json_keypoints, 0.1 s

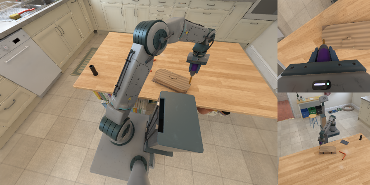R -360 -446 200, -22 8 -97, 90 -36 -23, 34. Base. Head -80 58. Camera -65 82 667, 9 -52 -85, -99 -17 0
{"arm": {"points": [-333.7, -455.3, 316.6, -384.3, -436.3, 206.1, -335.1, -456.0, 193.6]}, "base": [0.0, 0.0, 0.000], "head": [-1.397, 1.014]}

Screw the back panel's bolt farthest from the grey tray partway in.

{"arm": {"points": [-304.4, -468.0, 334.9, -345.6, -452.7, 221.1, -305.0, -468.9, 212.9]}, "head": [-1.395, 1.014]}
